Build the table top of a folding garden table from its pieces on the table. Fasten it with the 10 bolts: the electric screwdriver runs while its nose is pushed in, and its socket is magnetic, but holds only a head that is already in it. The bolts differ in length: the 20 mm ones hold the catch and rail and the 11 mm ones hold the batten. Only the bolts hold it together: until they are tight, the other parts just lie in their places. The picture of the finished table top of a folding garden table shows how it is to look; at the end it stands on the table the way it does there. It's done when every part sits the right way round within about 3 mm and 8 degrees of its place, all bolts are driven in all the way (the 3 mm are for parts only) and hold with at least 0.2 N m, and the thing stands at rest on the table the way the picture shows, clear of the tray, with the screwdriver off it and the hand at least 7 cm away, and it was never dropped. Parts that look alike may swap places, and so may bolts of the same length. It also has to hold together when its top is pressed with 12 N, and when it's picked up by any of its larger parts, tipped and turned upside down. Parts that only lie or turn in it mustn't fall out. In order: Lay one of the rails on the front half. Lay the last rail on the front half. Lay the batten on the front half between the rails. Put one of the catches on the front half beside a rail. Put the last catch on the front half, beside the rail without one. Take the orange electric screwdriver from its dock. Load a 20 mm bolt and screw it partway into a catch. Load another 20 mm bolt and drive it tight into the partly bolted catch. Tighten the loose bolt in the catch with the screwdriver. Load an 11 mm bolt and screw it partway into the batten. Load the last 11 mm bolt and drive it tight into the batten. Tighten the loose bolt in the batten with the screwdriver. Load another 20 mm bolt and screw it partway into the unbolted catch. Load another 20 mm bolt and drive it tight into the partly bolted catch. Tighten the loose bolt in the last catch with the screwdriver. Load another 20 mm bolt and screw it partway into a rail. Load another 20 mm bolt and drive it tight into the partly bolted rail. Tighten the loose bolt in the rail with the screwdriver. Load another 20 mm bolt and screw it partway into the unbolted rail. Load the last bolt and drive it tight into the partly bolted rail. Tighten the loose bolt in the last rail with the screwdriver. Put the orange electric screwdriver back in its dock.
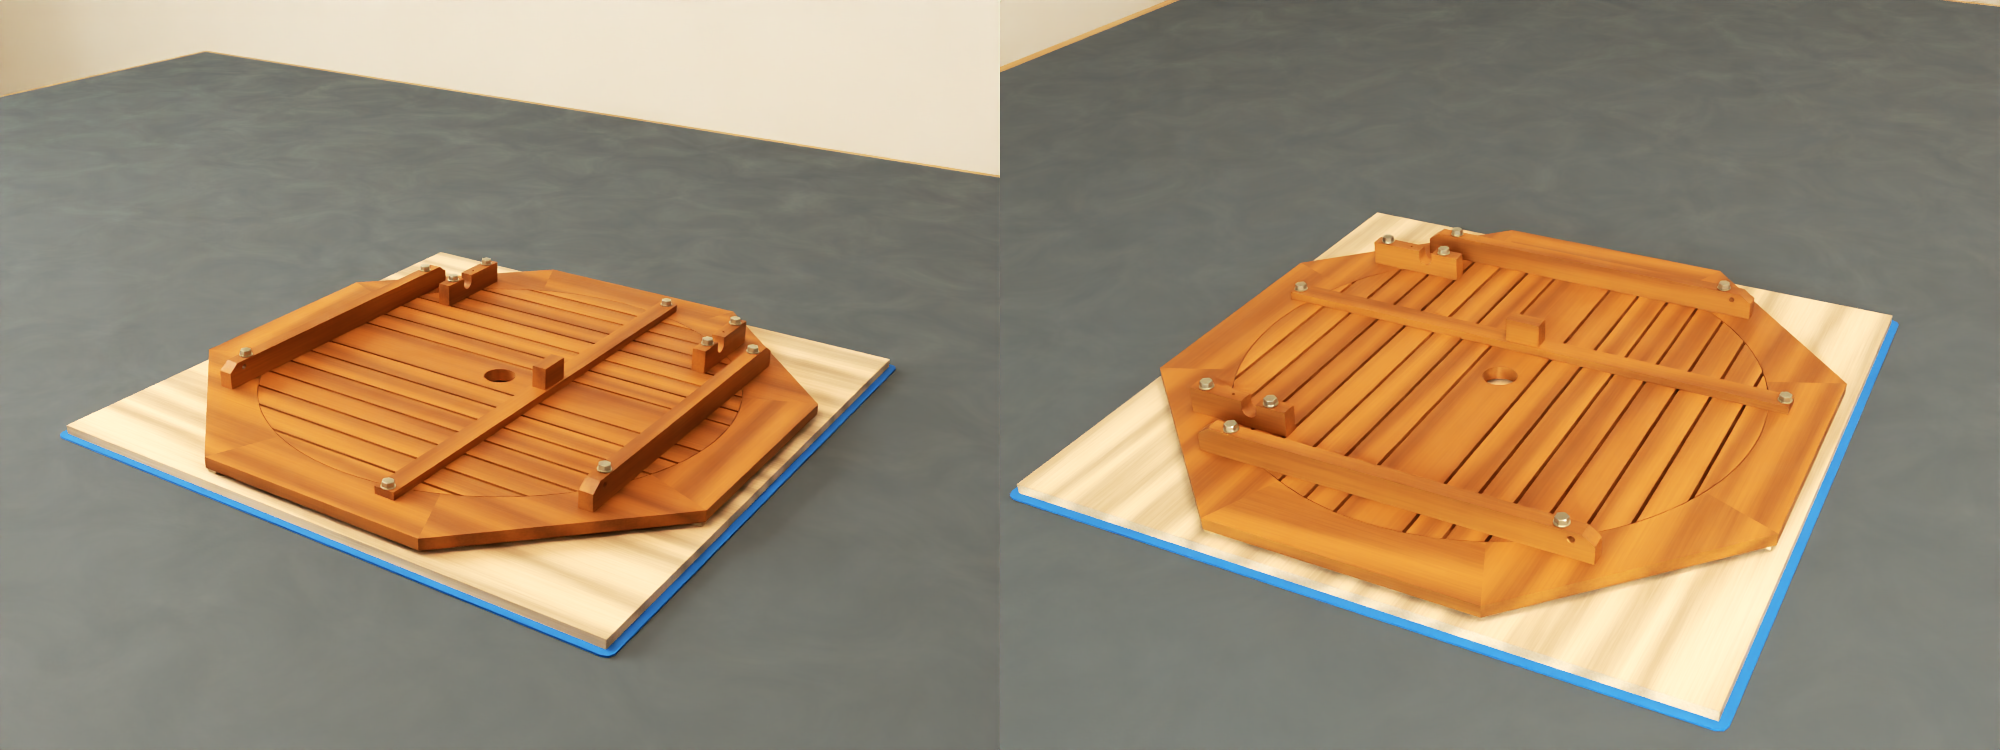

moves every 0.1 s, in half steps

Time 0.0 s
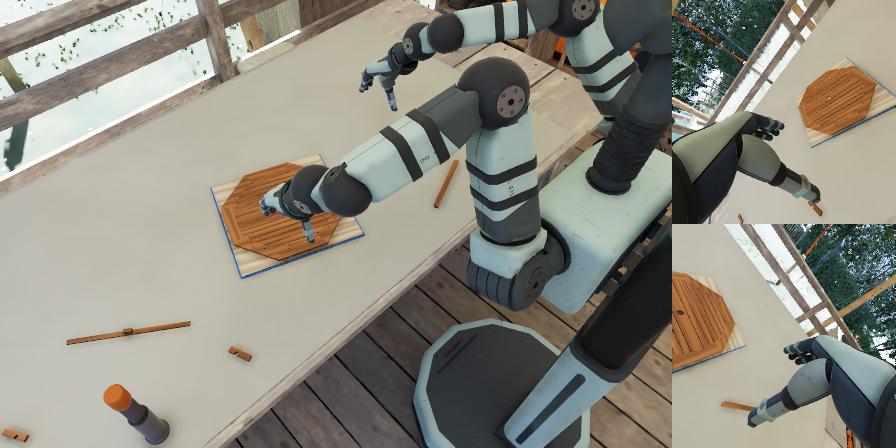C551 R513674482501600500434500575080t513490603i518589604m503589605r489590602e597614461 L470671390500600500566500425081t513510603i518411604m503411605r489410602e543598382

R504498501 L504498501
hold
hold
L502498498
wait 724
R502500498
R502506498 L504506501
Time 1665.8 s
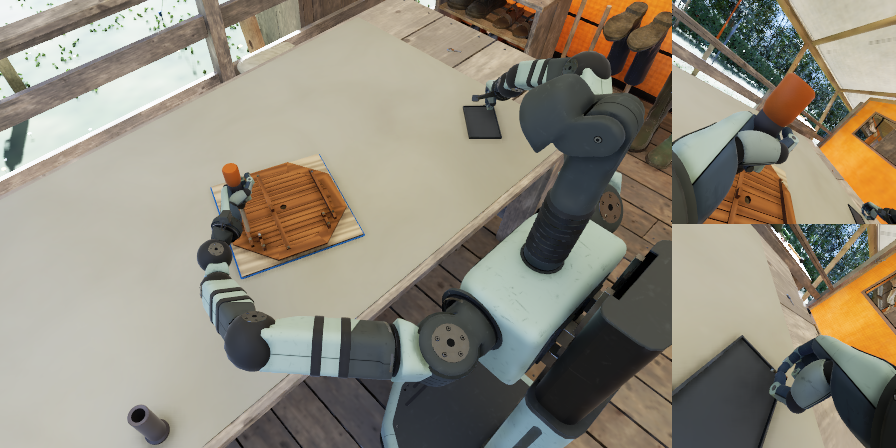C551 R604741556501599513506487599000t515533590i516544592m506537558r492535552e621655470 L444696440577495564564500423000t530447586i517469558m505470557r492471551e457677335

Li500492489
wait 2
Lm499491491
hold
Li501492490r499491493
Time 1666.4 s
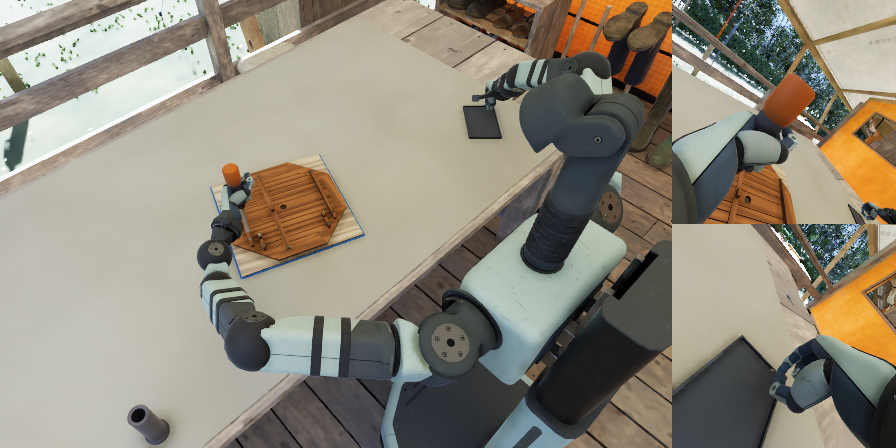C551 R604741556501599513506487599000t515533590i516544592m506537559r492535552e621655470 L444696440577495564564500423000t530447586i516469558m504470557r492471551e457677335

hold
hold
hold
Li502492490m501491491
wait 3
Ri500498499
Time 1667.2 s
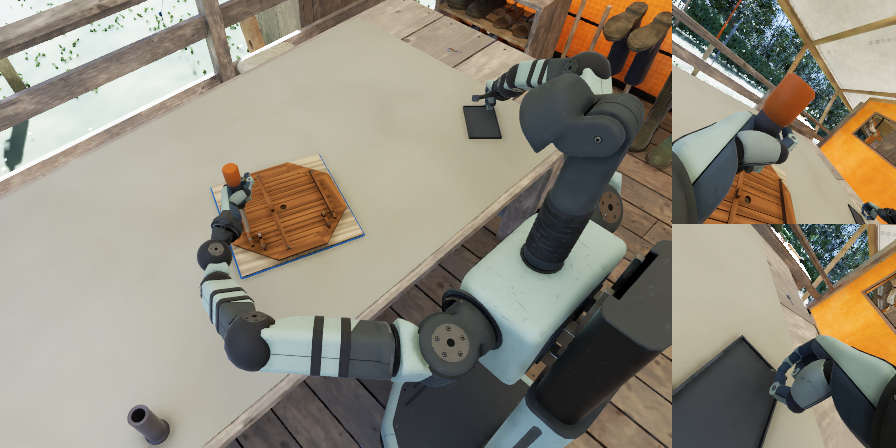C551 R604741556501599513506487599000t515533590i516544592m506537559r492535552e621655470 L444696440577495564564500423000t530447586i517469558m505470557r492472551e457677335

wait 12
Li501492489
Lm499490491
hold
hold
Lr500490494
hold
hold
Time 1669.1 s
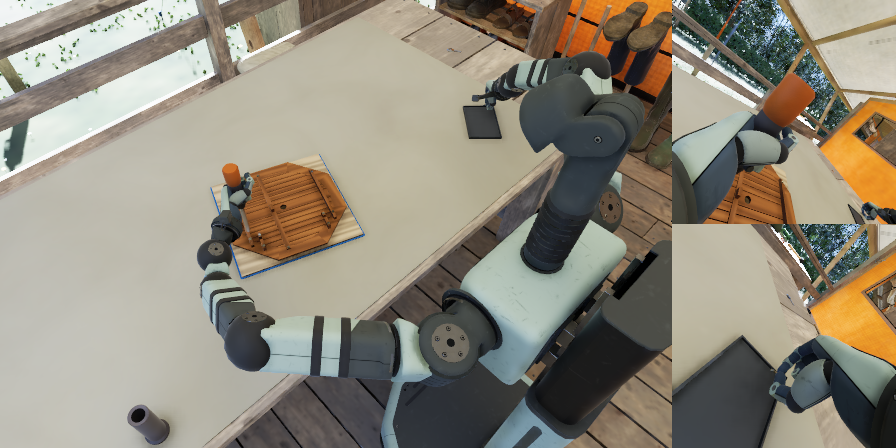C551 R604741556501599513506487599000t515533590i516544592m506537559r492535552e621655470 L444696440577495564564500423000t530447586i517469558m505470557r492471551e457677335

Lm501491491
hold
Li501492490
hold
hold
hold
hold
hold
Lr499491493
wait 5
R502496498 L502494498m499490492
R502486498 L504486497
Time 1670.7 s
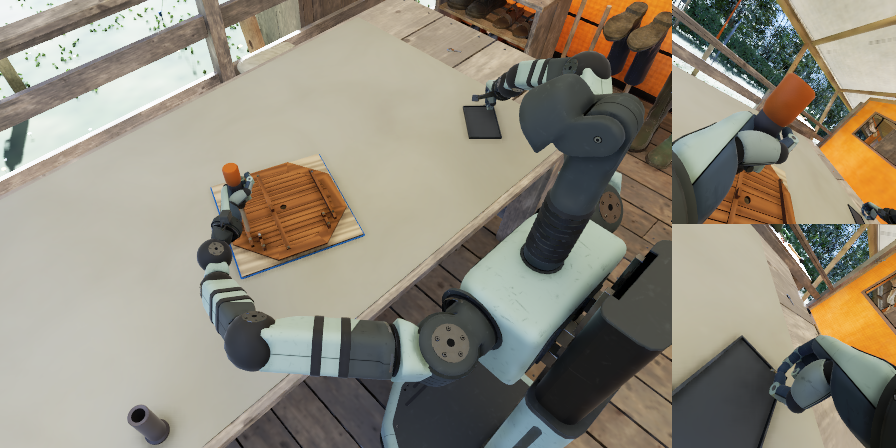C551 R604741556501599513506487599000t515533590i516544592m506537559r492535552e621655470 L444696440577495564564500423000t530447586i517469558m504470557r492472551e457677335

R501478496500502502500 L509478495502502502500
R490470485498506502500 L527480495507504505500
R481468473494512503500 L549484496515506508500
R472472466489518505500 L569484497523510513500
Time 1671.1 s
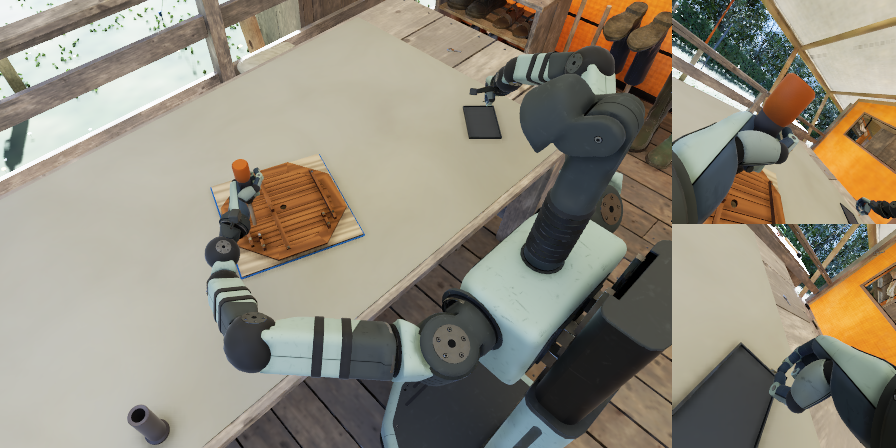C551 R601735552500600510512490599000t515533590i516544592m506537559r492535552e620651468 L452692439579493561561509422000t530447586i517469558m504470557r492472551e457675334

R471478462487520506500 L583484499526514515500m501491491
R471480462487520506500 L593484500528516516500
R470480464487520506500 L597484498530516516500
R469482462487522506500 L599482497532516516500
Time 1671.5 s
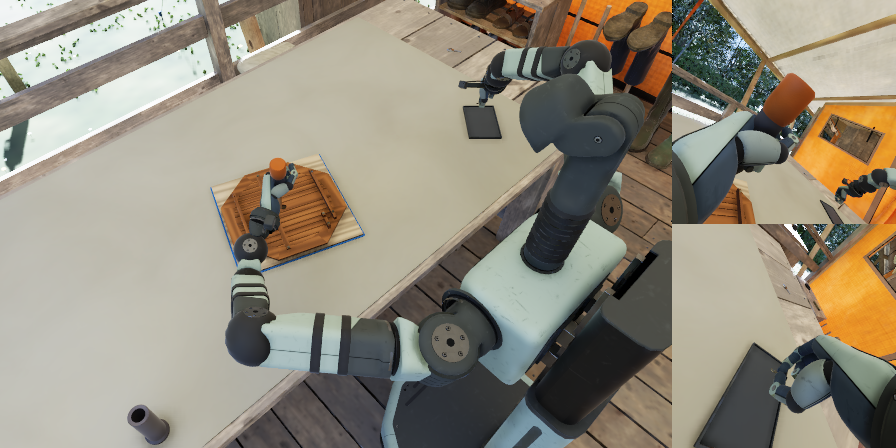C551 R594731544496600501528501596000t515533590i516544592m506537559r492535552e616646466 L472689439586491550550533420000t530447586i517469558m505470557r492472551e457677337

R469482460487522506500 L599482499532516516500
R469482462487520504500 L599484499530516516500
R468480464487520504500 L597484496530516516500
R471482462485520506500 L599484495530516516500
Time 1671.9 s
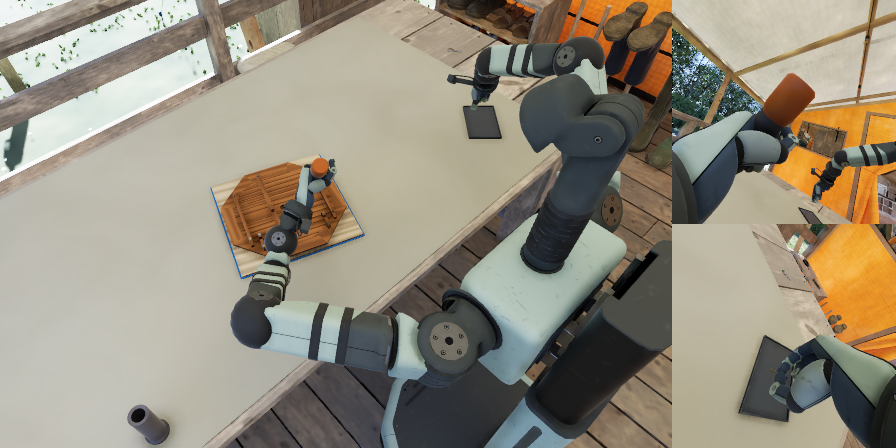C551 R588728537492599493541510591000t515533590i516544592m506537559r492535552e611643464 L490686439592490539538554425000t530447586i517469558m505470557r492472551e458679345

R473482462485520506500 L601482497530516516500
R473482462487520506500 L601480497530516516500e511510552
R473480462487520506500 L601480497532516516500e512518546
R473480460487520506500 L599480495532514516500
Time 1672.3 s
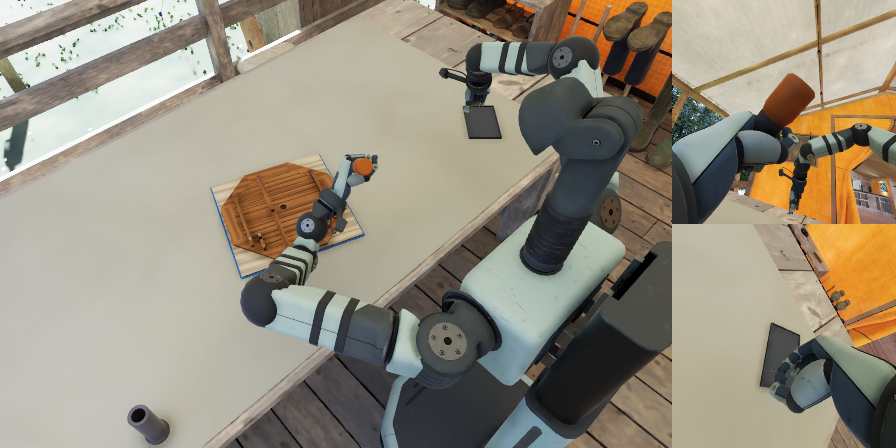C551 R580724528484597484555522581000t515533590i516544592m506537559r492535552e607641462 L515682438597494525521576438000t530447586i517469558m505470557r492472551e460681355

R471478460487520506500 L600480493530514518500
R471482458487520504500 L599484495530516518500e523500557
R469480458487520506500 L597480496530516516500m499491491e523510553
R471482458487520506500e484496498 L593482496530514516500r499490494
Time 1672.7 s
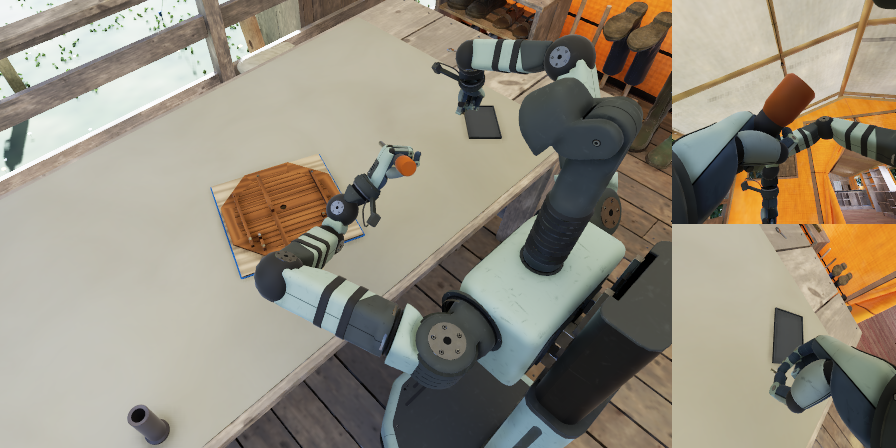C551 R574720520478595479564531571000t515533590i516544592m506537559r492535552e604639460 L534679437599500515507588454000t530447586i517469558m505470557r492472551e465681367

R471482458487520506500 L587482495528514516500e529494554
R471482460487520506500 L573484493523512513500
R471484458487520504500 L555490493517508510500
R469480458487522504500 L535490494513506508500
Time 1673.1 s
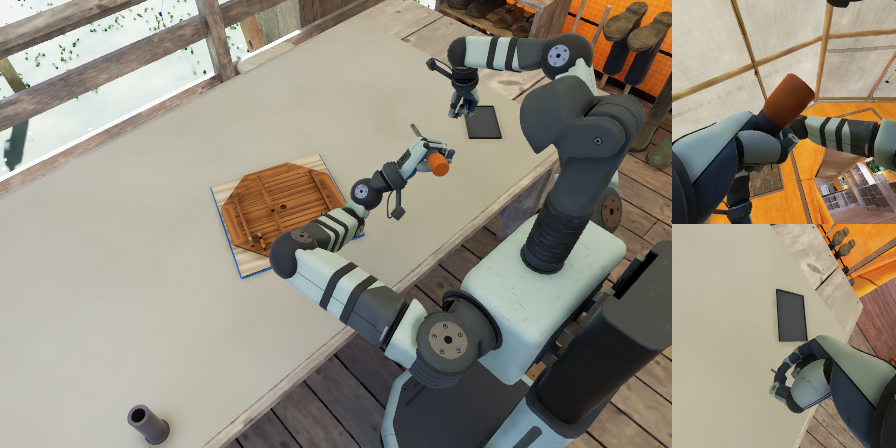C551 R568717512470592474572540557000t515533590i516544592m506537559r492535552e601638459 L550677436599508507495595470000t530447586i517469558m504470557r492471552e471679376

R469480458487522506500 L521494495507504505500
R469482460487520506500 Lm501491491
R471482460487520506500
R469482458487520506500
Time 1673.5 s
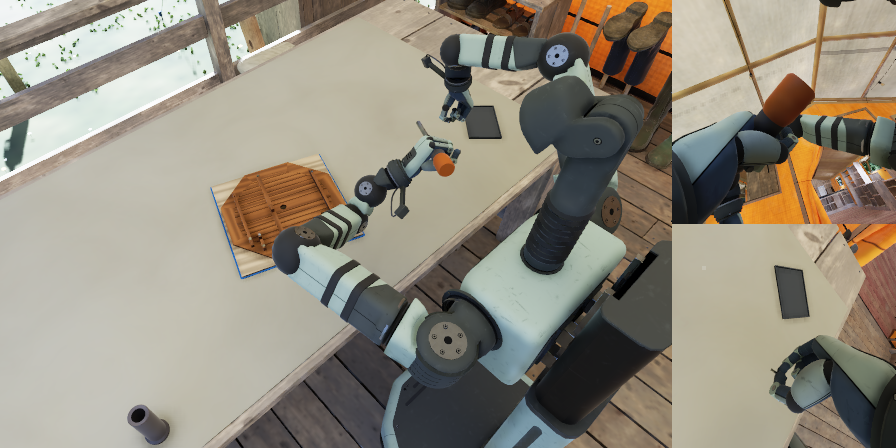C551 R560713502460587471578549538000t515533590i516544592m506537559r492535552e599637458 L553676436599509506493596473000t530447586i517469558m505470557r492471552e472678378

R469482458487520506500e487492494 Lr499491493
R471482460487520506500
R471482460487520506500
R473482460487520506500
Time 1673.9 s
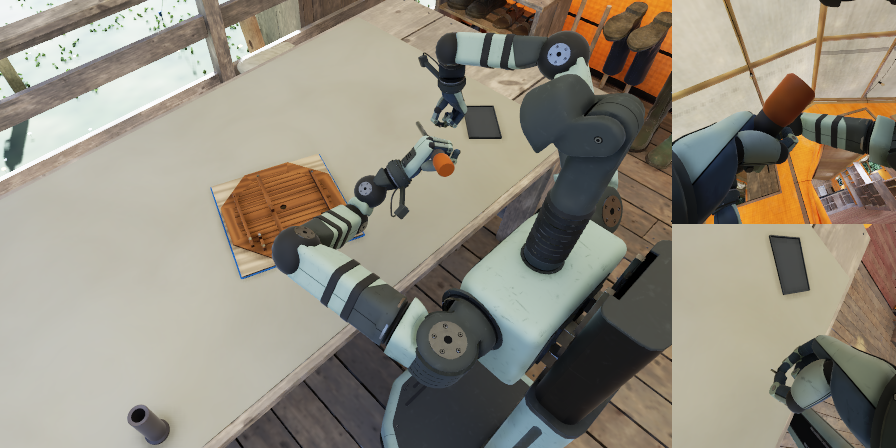C551 R553709495453583469580555523000t515533590i516544592m506537559r492535552e599635457 L552676436599509506493596473000t530447586i517469558m505470557r492472551e472678378

R473482460487520506500e497494494
R473482458487520506500
R471482456487520506500
R471482456487520506500
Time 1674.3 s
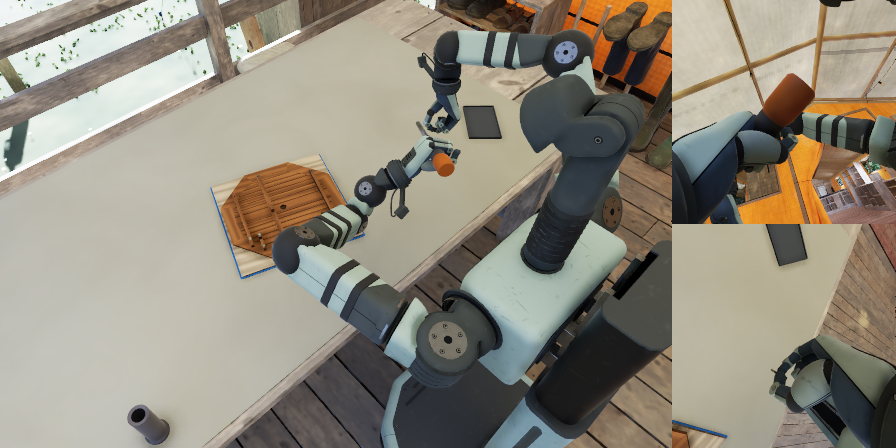C551 R546705485443577470580560503000t515533590i516544592m506537559r492535552e600634456 L552676436599509506493596473000t530447586i517469558m505470557r492472551e472678378

R471484458487520506500
R469484458487520506500
R469482458487520506500 Li501493489
R471482460487520506500
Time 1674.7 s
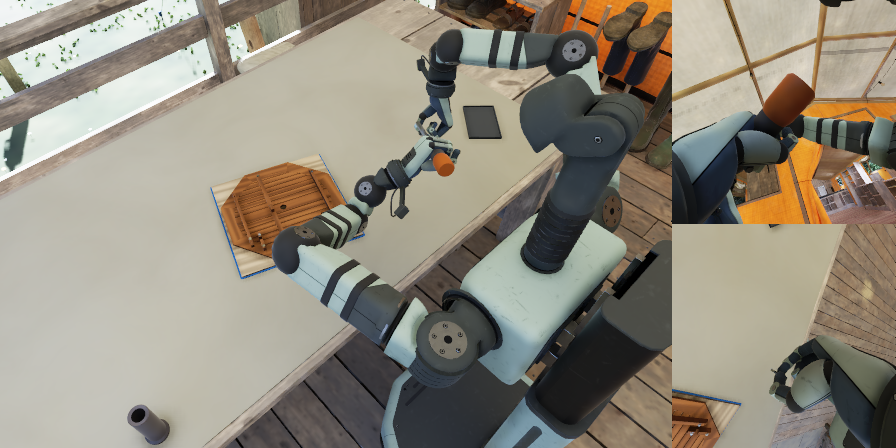C551 R539701477435571472576563485000t515533590i516544592m506537559r492535552e603636458 L552676436599509506493596473000t530447586i517469558m505470557r492472551e472678378

R474486464489516505500 Lm499490492
R483490476492512503500
R490492483496508503500
hold
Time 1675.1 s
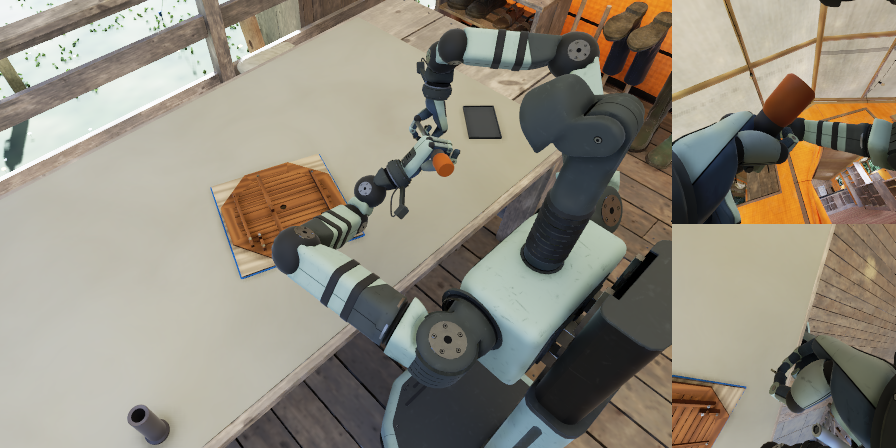C551 R535699472431568474573564476000t515533590i516544592m506537559r492535552e605638460 L552676436599509506493596473000t530447586i517469558m504470557r492472551e472678378

hold
L500498498502500500500
L500498498m501490492
Li501492490
hold
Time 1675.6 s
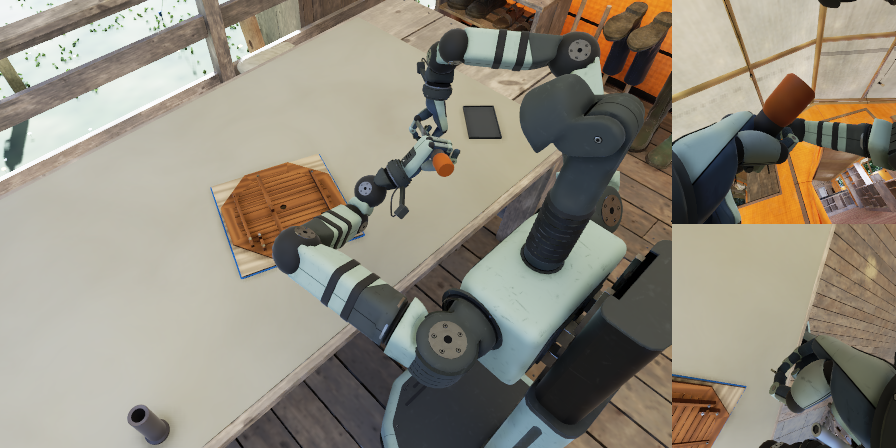C551 R536699473431568474573564476000t515533590i516544592m506537559r492535552e605638460 L552676436599509506493596474000t530447586i517469558m505470557r492472551e472678378

hold
hold
Lm500491491r500490494
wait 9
Lr499491493
hold
hold
hold
hold
hold
Li502492490m499490491
hold
hold
hold
Li501492490
hold
hold
hold
Lm501490491
hold
hold
hold
hold
hold
hold
Li501492490
hold
hold
hold
Lm499490491
hold
hold
hold
hold
hold
Lr499490494
hold
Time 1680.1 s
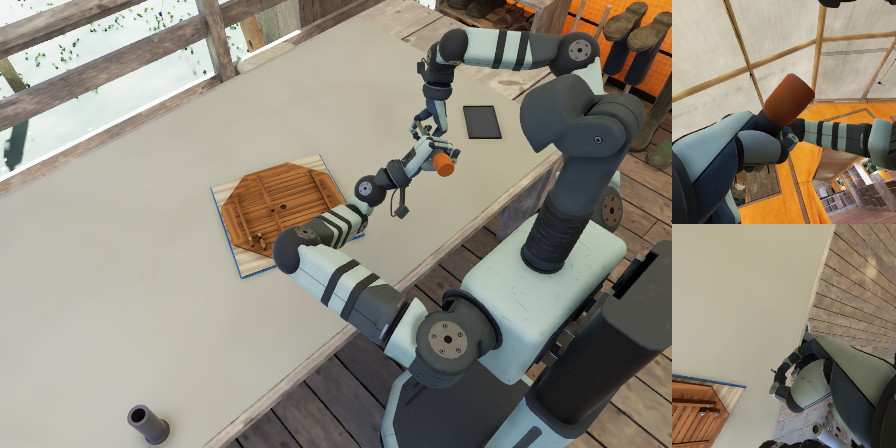C551 R536699473431568474573564476000t515533590i516544592m506537559r492535552e605638460 L552676436599509506493596474000t530447586i517469558m504470557r492472551e472678378

Lm501490492
hold
hold
hold
Lm500491491
Lr499491493
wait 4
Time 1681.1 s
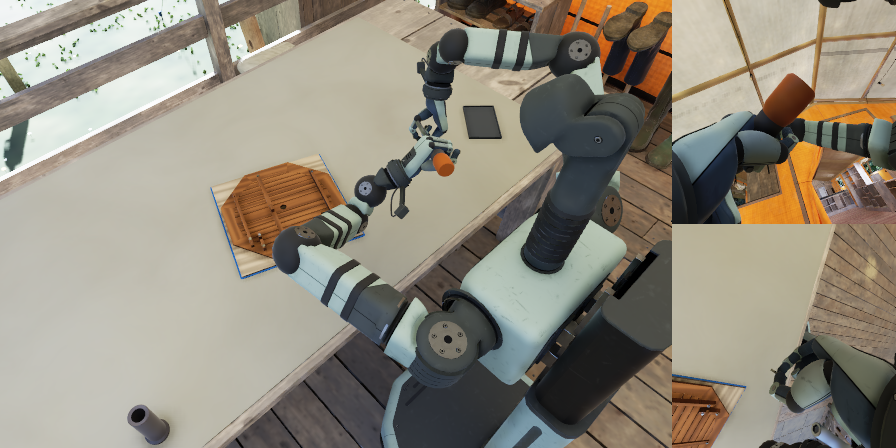C551 R536699473431568474573564476000t515533590i516544592m506537559r492535552e605638460 L552676436599509506493596474000t530447586i517469558m505470557r492472551e472678378

L502498498498498498500
L504496499495494493500
L508492501493490489500
L510492503490486485500
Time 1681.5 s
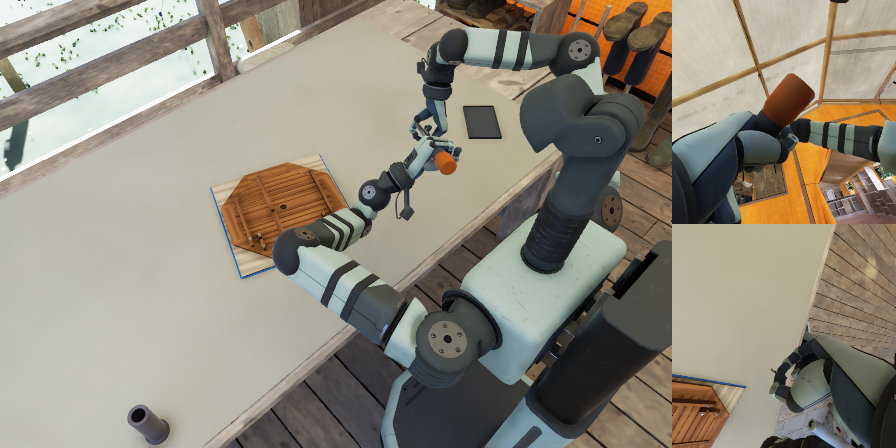C551 R536699472431568474573564476000t515533590i516544592m506537559r492535552e605638460 L553675437599502511501595469000t530447586i517469558m505470557r492472551e472679378

L513492506486482480500
L515490508485480478500
L515488508487480476500i500492489m499491491
L515488508487478476500
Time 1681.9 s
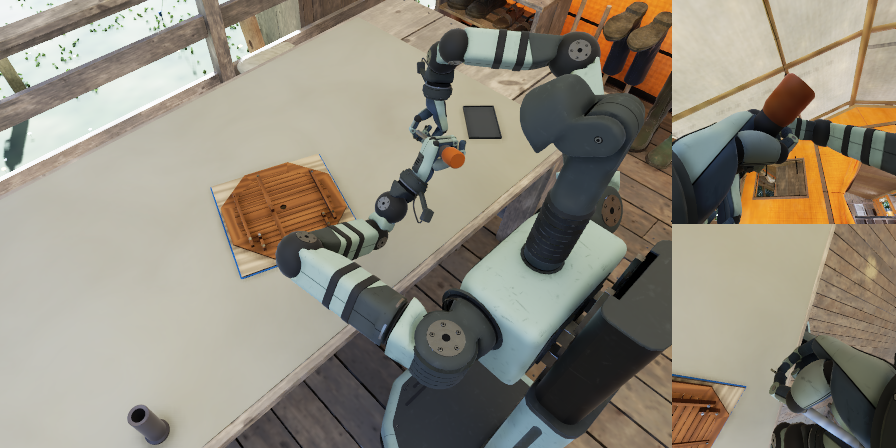C551 R536699472431568474573564476000t515533590i516544592m506537559r492535552e605638460 L556673439597489524520590462000t530447586i517469558m505470557r492472551e473684380

L517490508485478476500
L515494510487482478500
L508502517490486485500i501492490e513550510
Re494496497 L501508520493490489500
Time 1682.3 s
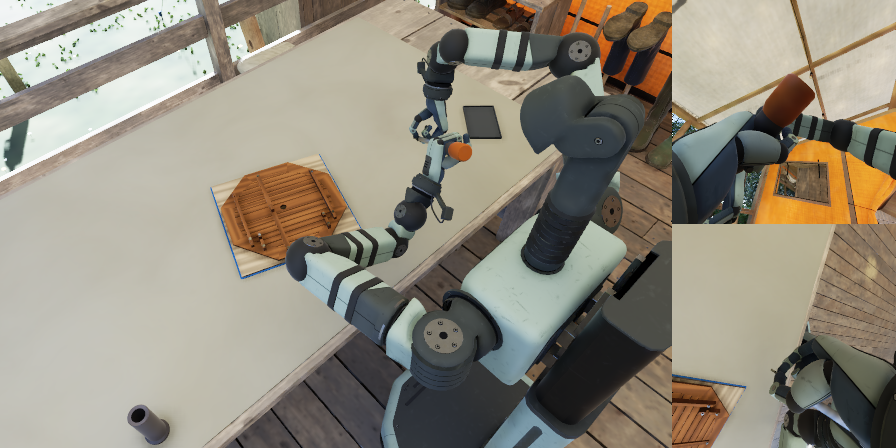C551 R536699473431568474573564476000t515533590i516544592m506537559r492535552e605638460 L558672443590477538539582457000t530447586i516469558m504470557r492472551e476692383

L493512519m501491491r500491493e506532501
L494508513
Li502492490
hold
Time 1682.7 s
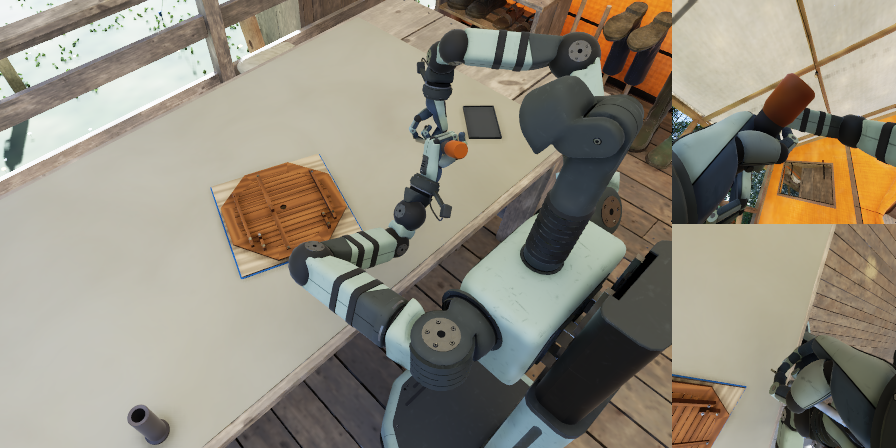C551 R536699473431568474573564476000t515533590i516544592m506537559r492535552e605637459 L557674447588475540542580457000t530447586i517469558m505470557r492472551e477697383

hold
hold
Lm500490492
Lr499490494
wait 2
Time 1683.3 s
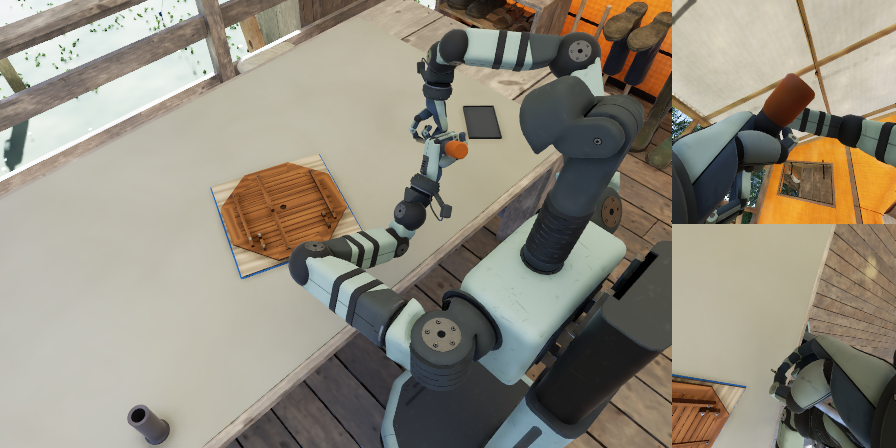C551 R536699473431568474573564476000t515533590i516544592m506537559r492535552e605637459 L557674447588475540542580457000t530447586i517469558m505470557r492471551e477697383

hold
Li501492490
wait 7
Lm499491491
hold
hold
hold
hold
Lm500491491
hold
hold
Lm501491491
hold
hold
hold
hold
hold
hold
Lr499491493
hold
hold
hold
Lr500491493
hold
hold
Lm499490492
hold
hold
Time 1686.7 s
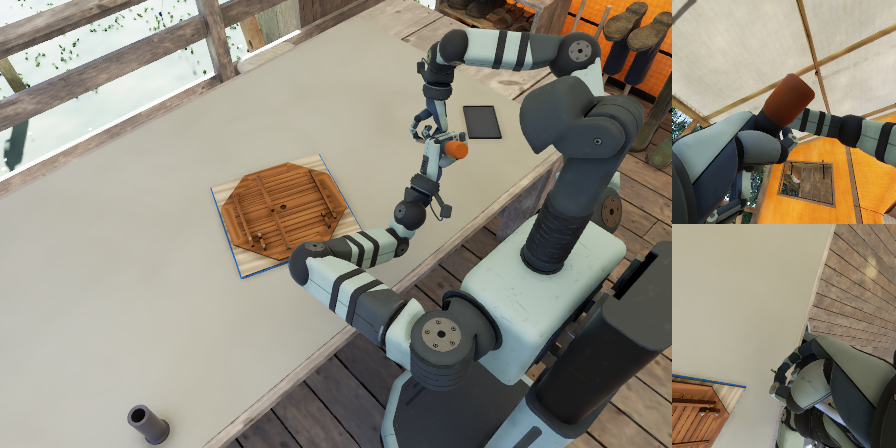C551 R536699473431568474573564476000t515533590i516544592m506537559r492535552e605637459 L557674447588475540542580457000t530447586i517469558m504470557r492472551e477697383

hold
hold
hold
hold
Lr499491494
Lm501491491
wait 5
R501498496
R501498494498500500500
R501496492
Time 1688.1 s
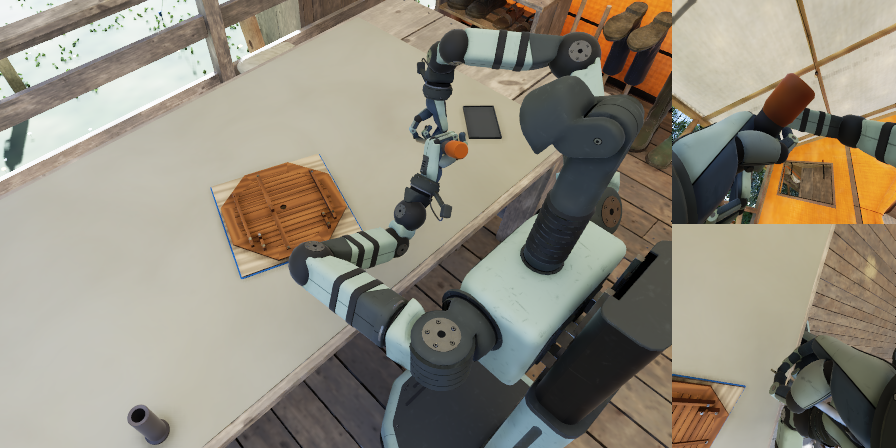C551 R536699472431568473573564475000t515533590i516544592m506537559r492535552e605637459 L557674447588475540542580457000t530447586i517469558m505470557r492472551e477697383

R501496494500498500500
R499496494 Lm499490492
hold
hold
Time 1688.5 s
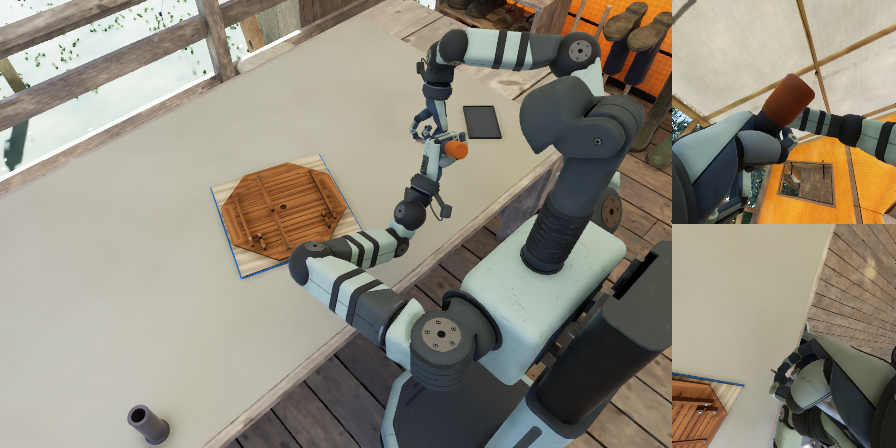C551 R535699472432568473573564476000t515533590i516544592m506537559r492535552e605637459 L557674447588475540542580457000t530447586i517469558m504470557r492471551e477697383

R501498496
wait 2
R501498496
Lm501491491
R501498496 Lr499491493
hold
R501498496
hold
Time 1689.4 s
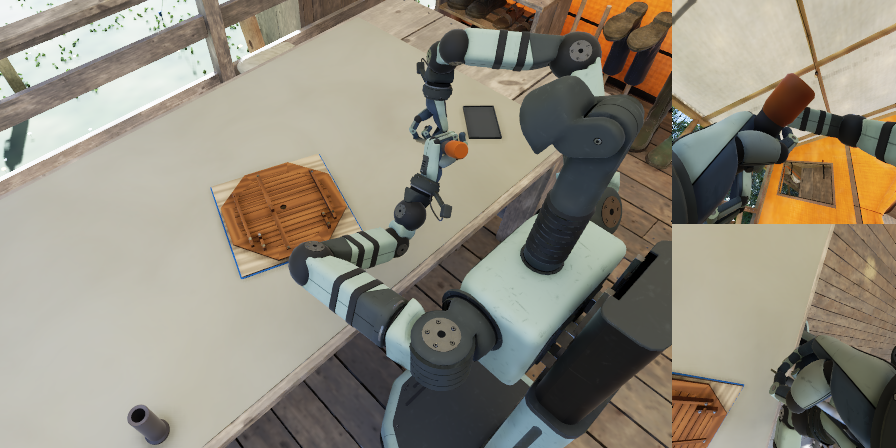C551 R535699471432568473573564476000t515533590i516544592m506537559r492535552e605637459 L557674447588475540542580457000t530447586i517469558m505470557r492472551e477697383

hold
Li500492490
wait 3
Li501492490
hold
hold
